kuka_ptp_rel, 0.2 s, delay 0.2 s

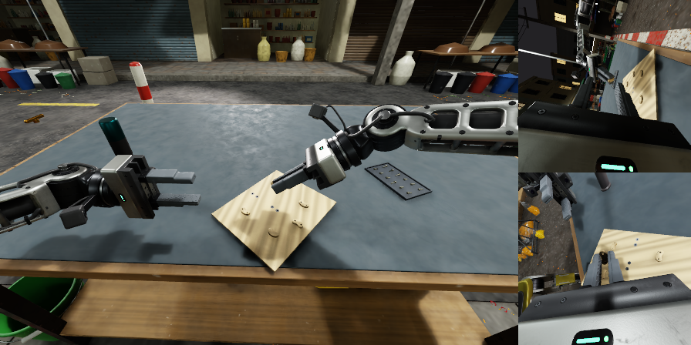R joints 109 43 -115 105 -32 38 -46, 433 -22 108, -2 80 -60, 96 -15 -24, 13. L joints 54 74 -68 113 -7 52 -10, 376 138 139, 2 -100 0, 0 0 -100, 41. Torso joints 243. Base. Camera 127 4 370, 79 4 -61, 5 -100 0

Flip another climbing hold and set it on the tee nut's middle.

R: PTP_REL {A1 6.03, A2 -11.63, A3 -6.45, A4 -4.66, A5 -0.31, A6 4.78, A7 11.87}
R: GRIP(0.0)
L: PTP_REL {A1 -2.35, A2 6.61, A3 -0.65, A4 -1.35, A5 3.06, A6 7.39, A7 -4.31}
